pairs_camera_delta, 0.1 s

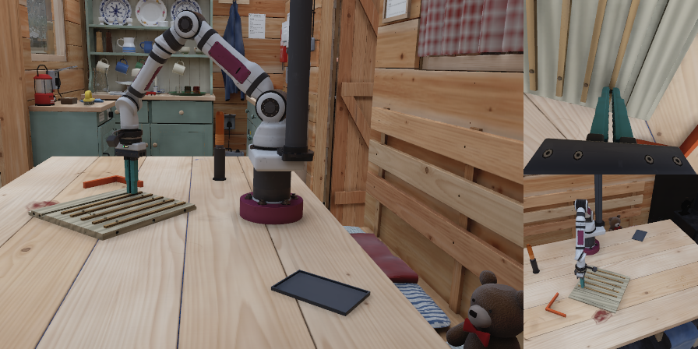R -375 42 1384, -2 97 22, -91 -11 40, 5. Camera 1149, 2 -98 -22

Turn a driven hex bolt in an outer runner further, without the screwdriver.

position x=+0 y=+0 z=+0 rotation rx=+0.0 ry=+0.0 rz=+0.0 grip=-5
